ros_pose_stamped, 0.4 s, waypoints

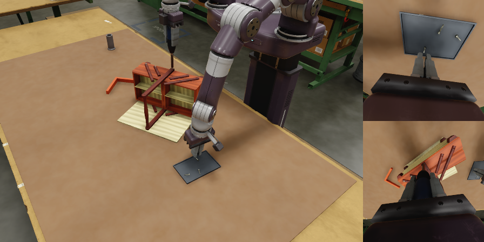R 326 -177 306, 0 0 -100, -3 100 0, 34. L 465 169 38, -3 -17 -98, 99 -15 -1, 8. Base. Camera 944 729 802, -45 -62 -64, -80 59 0
right_pose: {position: {x: 0.3260, y: -0.1774, z: 0.3062}, orientation: {x: -0.017, y: 1.000, z: -0.001, w: 0.001}}
right_gripper: {position: 0.0342}
left_pose: {position: {x: 0.4651, y: 0.1691, z: 0.0384}, orientation: {x: 0.754, y: 0.651, z: -0.069, w: 0.054}}
left_gripper: {position: 0.0080}
base: {forward: 0.0000, left: 0.0000, turn_left: 0.000}

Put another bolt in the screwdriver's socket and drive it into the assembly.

right_pose: {position: {x: 0.3248, y: -0.1775, z: 0.3037}, orientation: {x: -0.013, y: 1.000, z: 0.002, w: -0.006}}
right_gripper: {position: 0.0000}
left_pose: {position: {x: 0.4651, y: 0.1691, z: 0.0194}, orientation: {x: 0.751, y: 0.655, z: -0.068, w: 0.056}}
left_gripper: {position: 0.0090}
base: {forward: 0.0001, left: 0.0003, turn_left: 0.000}
